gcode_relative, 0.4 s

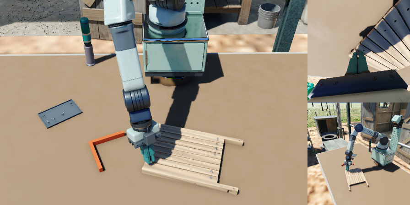R 519 -105 46, 25 15 -96, -53 85 0, 6. Camera 1209 -91 915, -74 0 -67, 1 100 0

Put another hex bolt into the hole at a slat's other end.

G91 G1 X-0.2 Y0.0 Z-4.5 A0.0 B0.0 C0.0 S0.0
